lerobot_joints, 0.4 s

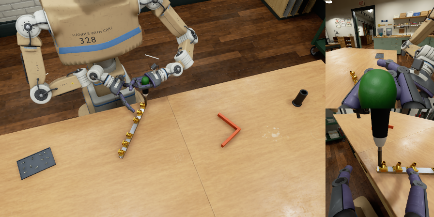R joints 36 17 -94 117 31 -54 116, 329 79 51, 59 66 -47, 75 -66 0, 126, tips 0 -75 146, 0 74 146. L joints 21 36 -30 111 -41 19 133, 367 42 182, 17 -98 3, -99 -17 2, 0, tips 0 2 140, 0 19 73. Torso joints 426. Base. Camera 1150 -151 1131, -54 24 -81, 40 92 1
{"right_j1.pos": 35.5, "right_j2.pos": 17.0, "right_j3.pos": -94.4, "right_j4.pos": 117.3, "right_j5.pos": 31.0, "right_j6.pos": -53.8, "right_j7.pos": 116.1, "right_grip.pos": 100, "right_thumb_x.pos": 0.0, "right_thumb_y.pos": -74.8, "right_thumb_z.pos": 145.9, "right_index_x.pos": 0.0, "right_index_y.pos": 74.3, "right_index_z.pos": 146.4, "left_j1.pos": 21.1, "left_j2.pos": 36.2, "left_j3.pos": -29.7, "left_j4.pos": 111.1, "left_j5.pos": -40.7, "left_j6.pos": 19.1, "left_j7.pos": 132.9, "left_grip.pos": 0, "left_thumb_x.pos": 0.0, "left_thumb_y.pos": 1.6, "left_thumb_z.pos": 139.9, "left_index_x.pos": 0.0, "left_index_y.pos": 19.0, "left_index_z.pos": 72.6, "t1.pos": 426.4, "forward.pos": 0.0, "left.pos": 0.0, "turn_left.pos": 0.0}

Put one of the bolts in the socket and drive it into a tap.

{"right_j1.pos": 35.6, "right_j2.pos": 17.1, "right_j3.pos": -94.3, "right_j4.pos": 117.2, "right_j5.pos": 30.8, "right_j6.pos": -53.8, "right_j7.pos": 116.4, "right_grip.pos": 100, "right_thumb_x.pos": 0.0, "right_thumb_y.pos": -74.8, "right_thumb_z.pos": 145.9, "right_index_x.pos": 0.0, "right_index_y.pos": 74.0, "right_index_z.pos": 146.2, "left_j1.pos": 21.0, "left_j2.pos": 36.1, "left_j3.pos": -30.1, "left_j4.pos": 110.0, "left_j5.pos": -40.8, "left_j6.pos": 19.5, "left_j7.pos": 131.9, "left_grip.pos": 0, "left_thumb_x.pos": 0.0, "left_thumb_y.pos": -4.3, "left_thumb_z.pos": 137.8, "left_index_x.pos": 0.0, "left_index_y.pos": -10.9, "left_index_z.pos": 20.4, "t1.pos": 426.2, "forward.pos": 0.0, "left.pos": -0.2, "turn_left.pos": 0.0}
